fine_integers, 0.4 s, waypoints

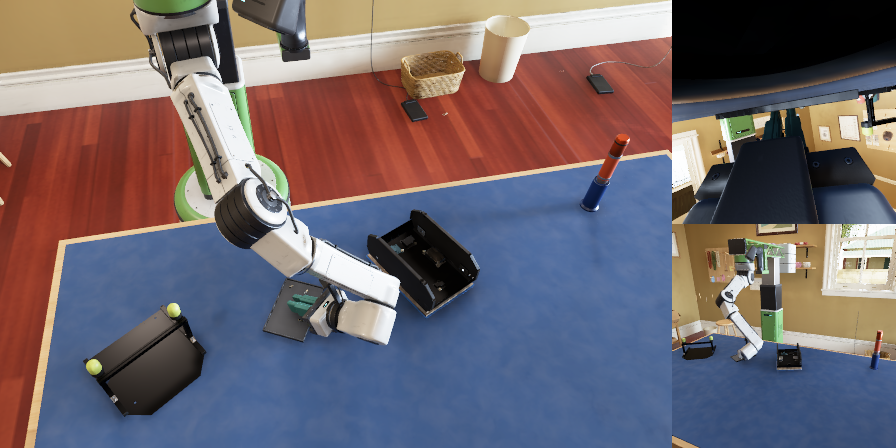R 629 143 782, -64 -61 -47, 69 -72 0, 9. Base. Camera 1301 102 1819, -65 13 -75, 19 98 0
62881,14263,78175,22284,8991,-13461,911,0,0,0

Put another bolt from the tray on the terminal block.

62929,14362,77964,22280,9002,-13452,955,0,4,0
